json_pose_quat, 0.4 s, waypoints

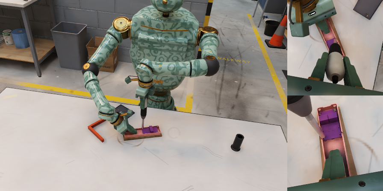R 497 -79 786, -23 63 -74, 94 35 0, 0. L 463 -41 952, 0 1 -100, -97 26 0, 30. Base. Camera 1409 75 1739, -79 -10 -61, -16 99 5
{"right": {"position": [0.497, -0.079, 0.786], "rotation": [0.297, -0.532, -0.765, -0.208], "gripper": 0.000}, "left": {"position": [0.463, -0.041, 0.952], "rotation": [0.003, -0.610, 0.793, 0.001], "gripper": 0.030}, "base": [0.000, 0.000, 0.000]}

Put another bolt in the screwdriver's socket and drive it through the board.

{"right": {"position": [0.496, -0.080, 0.779], "rotation": [0.293, -0.534, -0.767, -0.203]}, "left": {"position": [0.464, -0.041, 0.950], "rotation": [0.003, -0.610, 0.793, 0.002], "gripper": 0.000}}
